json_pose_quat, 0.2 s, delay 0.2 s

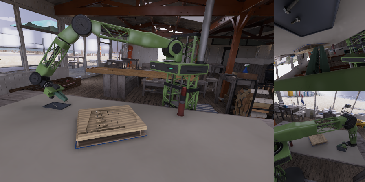R 858 -97 52, -61 59 -53, -70 -72 0, 6. Base. Camera 883 877 379, -48 -83 -26, -87 49 5
{"arm": {"position": [0.858, -0.097, 0.052], "rotation": [0.182, -0.811, 0.329, 0.448], "gripper": 0.006}, "base": [0.000, 0.000, 0.000]}

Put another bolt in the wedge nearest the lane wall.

{"arm": {"position": [0.858, -0.097, 0.053], "rotation": [0.182, -0.811, 0.329, 0.447], "gripper": 0.000}, "base": [-0.079, 0.069, -0.084]}
